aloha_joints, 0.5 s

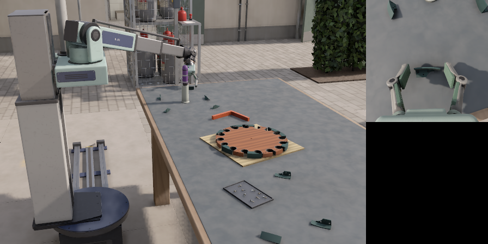R joints -39 74 200 198 -26 -109 143, 650 369 27, -16 -67 -73, -97 24 0, 72. Torso joints 695. Base. Camera 107 -1971 728, 20 91 -37, 98 -21 -1
[-0.689, 1.294, 0.200, 0.198, -0.451, -1.908, 2.487, 0.75, 0.695, 0.000, 0.000, 0.000]

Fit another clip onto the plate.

[-0.689, 1.287, 0.201, 0.199, -0.450, -1.902, 2.491, 0.56, 0.695, 0.000, 0.000, 0.000]
